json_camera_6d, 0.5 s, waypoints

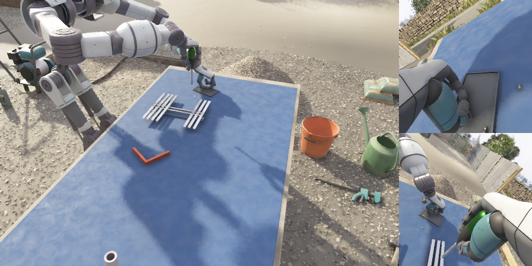R -41 -363 1575, 12 71 70, 59 -62 52, 21, tips 21 36 153, 34 77 155, 9 76 154. L 49 -293 2035, 3 81 59, -100 2 2, 0, tips 24 -47 133, 27 -68 135, 9 -55 86. Base. Camera 968, 2 -81 -59
{"right": {"position": [-0.041, -0.363, 1.575], "rotation": [-0.794, -0.351, 0.496, 0.595, -0.615, 0.517], "gripper": 0.021, "thumb": [0.021, 0.036, 0.153], "index": [0.034, 0.077, 0.155], "middle": [0.009, 0.076, 0.154]}, "left": {"position": [0.049, -0.293, 2.035], "rotation": [-0.007, 0.591, -0.806, -1.000, 0.017, 0.021], "gripper": 0.000, "thumb": [0.024, -0.047, 0.133], "index": [0.027, -0.068, 0.135], "middle": [0.009, -0.055, 0.086]}, "base": [0.000, 0.000, 0.000]}

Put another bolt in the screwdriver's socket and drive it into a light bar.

{"right": {"position": [-0.041, -0.364, 1.575], "rotation": [-0.794, -0.351, 0.496, 0.595, -0.615, 0.517], "gripper": 0.005, "thumb": [0.025, 0.065, 0.143], "index": [0.031, 0.060, 0.149], "middle": [0.009, 0.066, 0.149]}, "left": {"position": [0.049, -0.293, 2.036], "rotation": [-0.007, 0.592, -0.806, -1.000, 0.017, 0.021], "gripper": 0.000, "thumb": [0.024, -0.048, 0.132], "index": [0.027, -0.065, 0.134], "middle": [0.009, -0.055, 0.086]}, "base": [0.000, 0.000, 0.000]}
